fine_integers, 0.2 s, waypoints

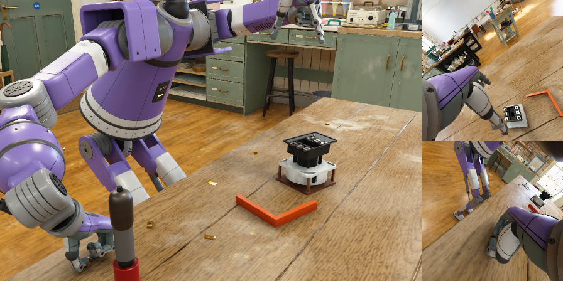R 327 -534 756, -1 0 -100, -15 99 0, 1, tips 18 35 106, 18 59 107, 6 43 74, -10 41 66. L 483 -25 1133, 0 0 -100, -100 0 0, 72, tips 15 12 123, 15 -105 124, 6 -44 74, -10 -40 66. Base. Camera 888 -944 1254, -54 77 -36, 82 57 0
32660,-53439,75562,2392,-31272,-33,114,1759,3509,10568,1849,5911,10739,629,4336,7399,-1009,4069,6632,48331,-2467,113255,22153,-22227,18,7165,1513,1230,12299,1505,-10519,12382,596,-4350,7425,-971,-4045,6604,0,0,0

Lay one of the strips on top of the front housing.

32650,-53422,75383,2384,-31265,-57,0,1759,3909,10368,1849,5511,10539,629,4335,7099,-1009,4069,6332,48349,-2494,113247,22155,-22225,12,7137,1504,1199,12308,1584,-10567,12422,599,-4376,7428,-994,-4026,6578,-2,10,0
